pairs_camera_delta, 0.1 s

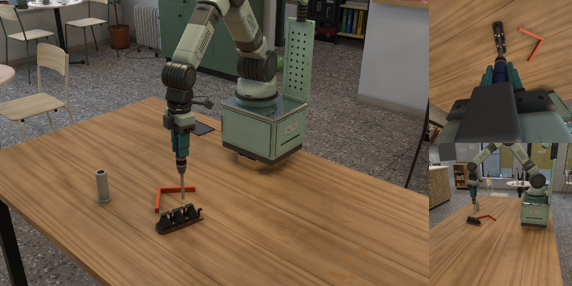R -99 20 1360, -1 90 43, -54 -37 76, 31. Camera 883, -1 -89 -45

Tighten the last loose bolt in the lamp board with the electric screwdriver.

position x=-2 y=+16 z=+6 grip=-31
